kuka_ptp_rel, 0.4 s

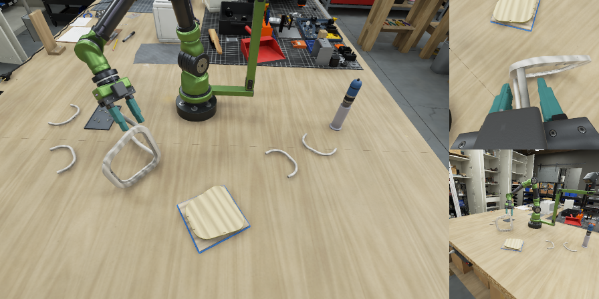R joints 39 7 -12 123 21 75 -150, 292 -155 169, 40 42 -81, 80 -59 8, 44. Camera 835 110 656, -68 1 -73, -2 100 3

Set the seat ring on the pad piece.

PTP_REL {A1 0.01, A2 0.06, A3 0.02, A4 0.00, A5 0.07, A6 0.03, A7 -0.11}
GRIP(7.0)
